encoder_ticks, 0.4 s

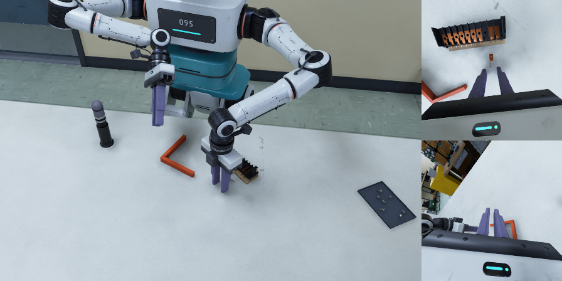R joints 108 19 -103 131 -135 81 -18, 454 23 173, 75 25 -61, -33 -66 -67, 12. L joints 97 43 -110 92 -85 75 -164, 500 242 17, 0 0 -100, 51 86 0, 30. Torso joints 263. Base. Camera 1229 466 961, -67 -24 -70, -33 94 0
3274,2259,871,3539,512,2965,1843,12,3156,2542,797,3092,1084,2904,185,30,263,0,0,2048

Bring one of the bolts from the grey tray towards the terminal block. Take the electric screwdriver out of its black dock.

3278,2260,875,3539,518,2965,1840,12,3216,2545,798,3101,1127,2945,181,30,260,0,0,2048
